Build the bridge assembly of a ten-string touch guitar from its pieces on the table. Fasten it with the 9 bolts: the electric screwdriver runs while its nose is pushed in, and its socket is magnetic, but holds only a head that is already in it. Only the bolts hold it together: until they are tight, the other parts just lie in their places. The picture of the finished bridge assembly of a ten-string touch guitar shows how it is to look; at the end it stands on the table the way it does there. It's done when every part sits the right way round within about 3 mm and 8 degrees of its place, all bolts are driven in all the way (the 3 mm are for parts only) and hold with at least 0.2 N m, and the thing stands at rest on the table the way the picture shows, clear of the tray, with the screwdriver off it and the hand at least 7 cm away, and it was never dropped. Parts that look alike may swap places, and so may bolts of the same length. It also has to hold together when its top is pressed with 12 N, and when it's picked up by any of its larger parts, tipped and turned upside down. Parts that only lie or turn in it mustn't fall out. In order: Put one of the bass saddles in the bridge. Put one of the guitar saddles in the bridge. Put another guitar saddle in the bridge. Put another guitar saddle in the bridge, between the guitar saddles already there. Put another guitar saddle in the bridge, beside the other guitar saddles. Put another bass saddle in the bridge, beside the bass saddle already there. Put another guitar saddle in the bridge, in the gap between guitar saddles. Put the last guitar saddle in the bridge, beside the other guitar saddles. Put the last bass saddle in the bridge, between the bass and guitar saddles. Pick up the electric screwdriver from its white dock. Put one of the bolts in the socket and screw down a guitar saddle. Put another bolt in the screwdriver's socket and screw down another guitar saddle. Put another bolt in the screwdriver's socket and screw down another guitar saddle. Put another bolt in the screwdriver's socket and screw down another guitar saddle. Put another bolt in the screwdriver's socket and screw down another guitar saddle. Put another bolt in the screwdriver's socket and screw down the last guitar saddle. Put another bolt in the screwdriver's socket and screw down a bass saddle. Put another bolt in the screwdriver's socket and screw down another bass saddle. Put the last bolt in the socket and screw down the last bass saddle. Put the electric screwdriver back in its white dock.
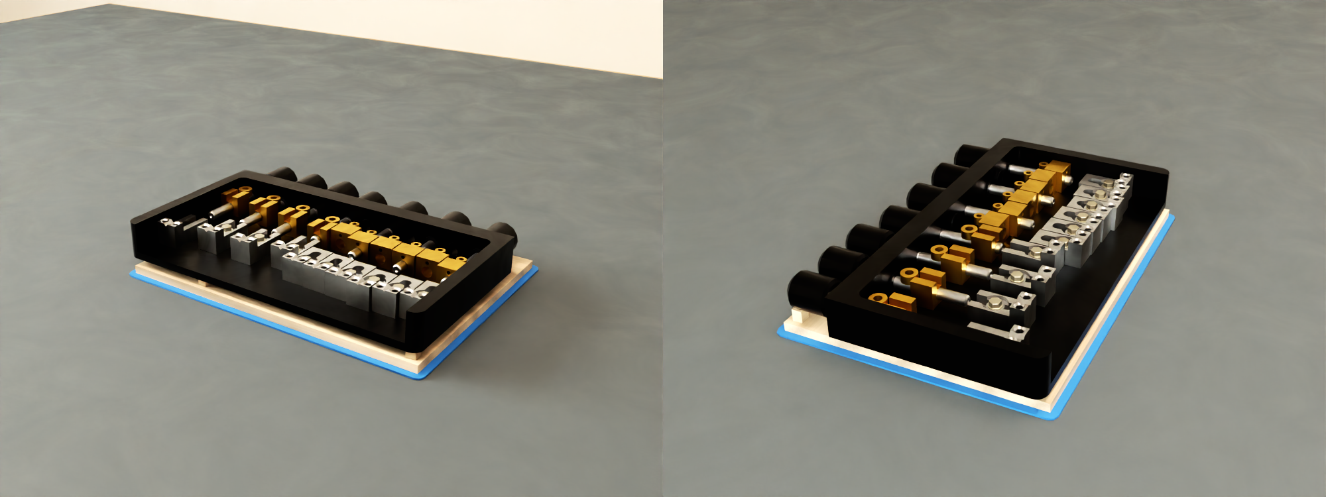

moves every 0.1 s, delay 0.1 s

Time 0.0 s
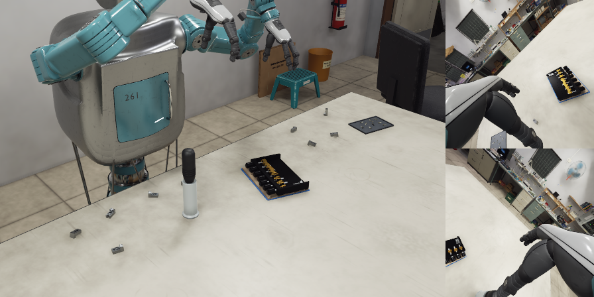C528 R504584548500600500566500425096t515488623i521606624m504606625e438570524 L552624640500600500434500575096t515512623i521394624m504394625e526627706

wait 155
Li499500500m500508500
Li497500500m500530494
Li495500500m501553474
Li495500500m502552453
Lm501532456
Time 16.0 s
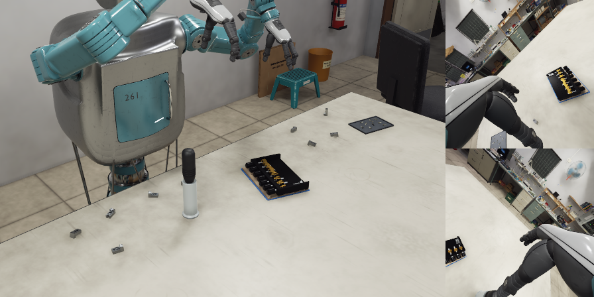C528 R504584548500600500566500425096t515488623i521606624m504606625e438570524 L552624640500600500434500575087t515512623i518394624m505425619e526627706

Lm501511474
Lm501502491
hold
hold
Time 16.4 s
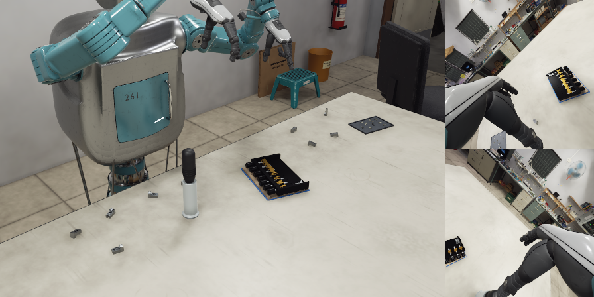C528 R504584548500600500566500425096t515488623i521606624m504606625e438570524 L552624640500600500434500575072t515512623i515395624m506456575e526627706

hold
Lt500499500i500505501
R494499493e491496494 L508500504500498500500t500494502i500512502
R486498483e478490486 L519500509500496500500t500488501i500516498
R477497471e464486479 L530501514500495500500t500486500i500514494
R469497464e453485476 L538504518500493500500t500488498i500512487
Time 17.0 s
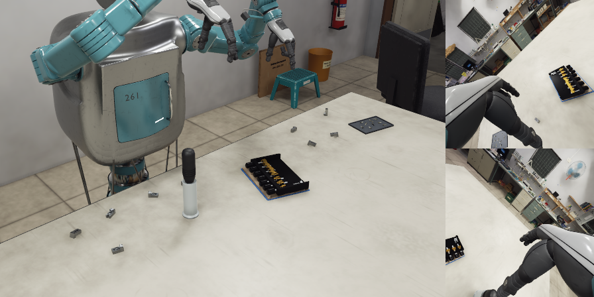C528 R501584545500600500566500425096t515488623i521606624m504606625e433568522 L556624642499600500431500573061t515507624i515406625m506456575e525628707

R465500461e446487476 L541510520500492500500t500491494i501512485
R464503461e443489480 L541514520501491499500t500490487i501511489
R463506462e445495483 L541518519501491499500t500489484i501510494
R463509462 L541521519500491499500t501490488i501509499
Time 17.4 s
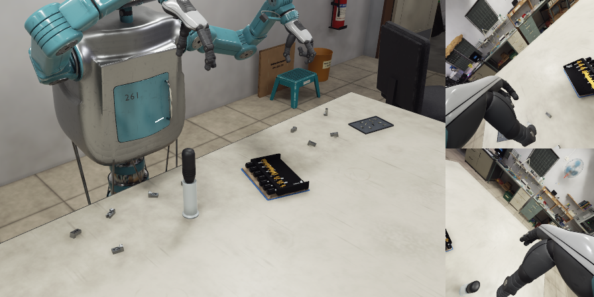C528 R489584531500600500566499425096t515488623i521606624m504606625e412563512 L570626649499600500425499566039t516493621i516422611m506456575e524629707

R466511461e456515483 L540524518500491499500t501489494i501511500
R467514461 L540527518500491499500t501490498i500505500
R467515462 L539529518501492499500t501489499i501505500
R466517462 L537530518501492499500
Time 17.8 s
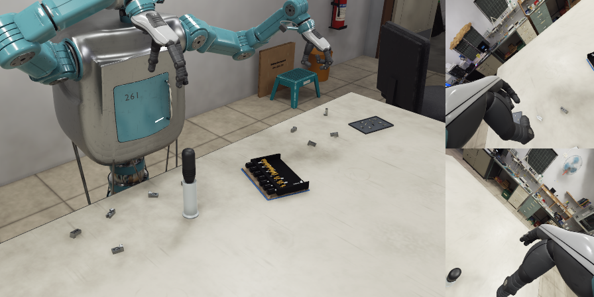C528 R472589513501600500567499425096t515488623i521606624m504606625e392568505 L590637658499600500416499554018t517478607i517435608m506457574e523630707

R467519463 L534532516500491499500t501494500
R467522464 L532535515500491499500t500502499i501503499m500500499
R469524465 L531538514500491499500t500497497i501509496m500500497
R470526466 L529539513500491499500t500491495i502513493
